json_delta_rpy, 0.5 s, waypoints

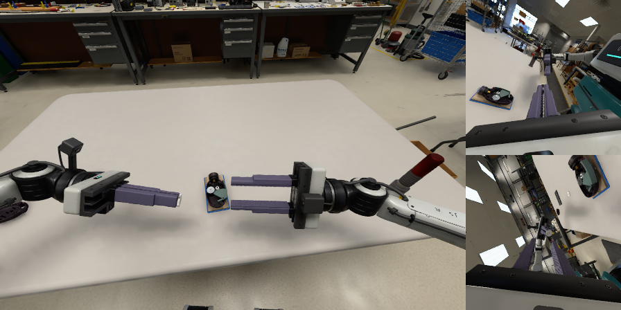R 339 1 199, -1 100 0, -55 0 -84, 42. L 332 138 180, -1 -98 -20, -78 -11 61, 4. Base. Head 2 47. Camera 150 3 521, 68 2 -73, 3 -100 0

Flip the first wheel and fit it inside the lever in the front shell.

{"right": {"position": {"x": -0.1, "y": -0.2, "z": -0.2}}, "left": {"position": {"x": 8.5, "y": -75.0, "z": 20.8}, "rotation": {"roll": -11.3, "pitch": 6.4, "yaw": 0.7}, "grip": 0.00}}
